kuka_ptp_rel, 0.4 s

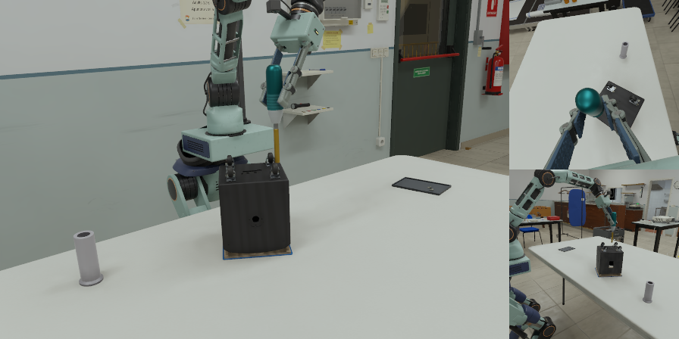R joints 24 31 26 69 132 -75 -98, 624 -234 1105, 15 -55 -82, -97 -26 0, 35. Torso joints 279. Base. Camera 1351 -810 1216, -79 55 -28, 59 81 -5

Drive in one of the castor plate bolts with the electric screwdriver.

PTP_REL {A1 -0.41, A2 1.27, A3 -0.27, A4 -0.95, A5 -0.69, A6 -0.06, A7 0.03}
GRIP(25.0)
